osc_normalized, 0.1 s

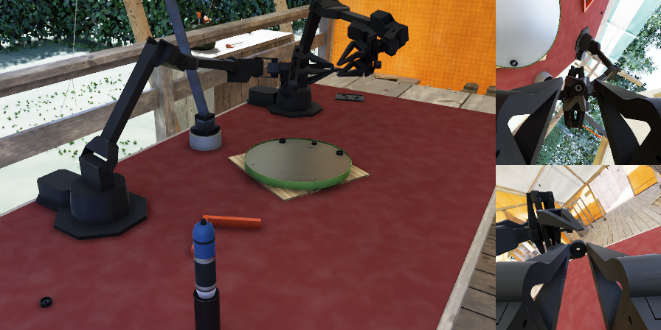R 351 112 268, 94 34 4, 31 -79 -54, 20. L 378 126 273, -52 -77 -37, 15 -51 85, 39. Camera 879 -1085 589, -50 75 -43, 83 55 0

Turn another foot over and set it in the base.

[0.000, 0.000, 0.000, 0.000, 0.000, 0.000, 0.45, -0.015, -0.005, 0.002, 0.000, -0.003, -0.003, -0.17]
